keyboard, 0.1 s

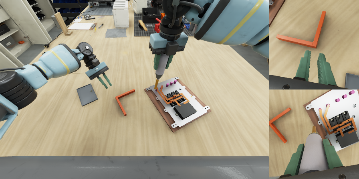R 109 265 329, 0 100 1, 98 0 19, 36. L -151 438 372, 50 76 -42, -81 23 -55, 16. Base. Head 0 52. Camera 527, 0 79 61, 100 0 0

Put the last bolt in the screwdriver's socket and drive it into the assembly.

R> d22 f1 w1 x16 L> a20 f3 w4 i5 e3 j4
